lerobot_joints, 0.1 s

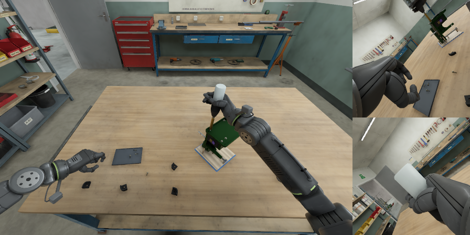R joints 23 40 -25 116 34 -21 100, 569 -110 362, 34 94 0, 94 -34 9, 0, tips 15 45 98, 18 47 105, 4 35 100, -11 43 104, -24 55 92. L joints -44 69 19 121 107 -21 -51, 403 300 161, 32 -27 -91, -69 59 -42, 6, tips 14 -26 90, 15 -53 92, 6 -36 62, -8 -34 55, -17 -33 50. Torso joints 757. Base. Camera 135 1 672, 72 0 -69, 0 -100 0
{"right_j1.pos": 22.8, "right_j2.pos": 39.7, "right_j3.pos": -25.1, "right_j4.pos": 115.7, "right_j5.pos": 34.2, "right_j6.pos": -20.8, "right_j7.pos": 99.9, "right_grip.pos": 0, "right_thumb_x.pos": 14.8, "right_thumb_y.pos": 44.7, "right_thumb_z.pos": 97.9, "right_index_x.pos": 17.9, "right_index_y.pos": 46.8, "right_index_z.pos": 105.2, "right_middle_x.pos": 4.1, "right_middle_y.pos": 35.1, "right_middle_z.pos": 100.2, "right_ring_x.pos": -11.3, "right_ring_y.pos": 42.6, "right_ring_z.pos": 103.8, "right_little_x.pos": -23.7, "right_little_y.pos": 54.6, "right_little_z.pos": 92.3, "left_j1.pos": -44.4, "left_j2.pos": 68.6, "left_j3.pos": 19.4, "left_j4.pos": 121.4, "left_j5.pos": 106.7, "left_j6.pos": -21.4, "left_j7.pos": -50.8, "left_grip.pos": 7, "left_thumb_x.pos": 14.2, "left_thumb_y.pos": -25.9, "left_thumb_z.pos": 90.1, "left_index_x.pos": 14.7, "left_index_y.pos": -52.7, "left_index_z.pos": 91.8, "left_middle_x.pos": 5.5, "left_middle_y.pos": -36.1, "left_middle_z.pos": 62.0, "left_ring_x.pos": -8.4, "left_ring_y.pos": -33.6, "left_ring_z.pos": 55.4, "left_little_x.pos": -17.5, "left_little_y.pos": -32.7, "left_little_z.pos": 49.6, "t1.pos": 757.3, "forward.pos": 0.0, "left.pos": 0.0, "turn_left.pos": 0.0}

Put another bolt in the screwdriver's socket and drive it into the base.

{"right_j1.pos": 22.6, "right_j2.pos": 39.7, "right_j3.pos": -25.1, "right_j4.pos": 115.9, "right_j5.pos": 34.1, "right_j6.pos": -20.9, "right_j7.pos": 99.9, "right_grip.pos": 0, "right_thumb_x.pos": 22.8, "right_thumb_y.pos": 72.7, "right_thumb_z.pos": 73.9, "right_index_x.pos": 16.1, "right_index_y.pos": 16.7, "right_index_z.pos": 87.2, "right_middle_x.pos": 4.1, "right_middle_y.pos": 34.7, "right_middle_z.pos": 100.0, "right_ring_x.pos": -11.3, "right_ring_y.pos": 42.2, "right_ring_z.pos": 103.7, "right_little_x.pos": -23.4, "right_little_y.pos": 53.1, "right_little_z.pos": 92.2, "left_j1.pos": -44.3, "left_j2.pos": 68.5, "left_j3.pos": 19.4, "left_j4.pos": 121.4, "left_j5.pos": 106.8, "left_j6.pos": -21.5, "left_j7.pos": -50.9, "left_grip.pos": 7, "left_thumb_x.pos": 14.1, "left_thumb_y.pos": -25.9, "left_thumb_z.pos": 90.0, "left_index_x.pos": 14.7, "left_index_y.pos": -52.7, "left_index_z.pos": 91.8, "left_middle_x.pos": 4.7, "left_middle_y.pos": -36.3, "left_middle_z.pos": 61.6, "left_ring_x.pos": -8.4, "left_ring_y.pos": -33.5, "left_ring_z.pos": 55.4, "left_little_x.pos": -17.3, "left_little_y.pos": -32.7, "left_little_z.pos": 49.6, "t1.pos": 757.4, "forward.pos": 0.0, "left.pos": 0.1, "turn_left.pos": 0.0}
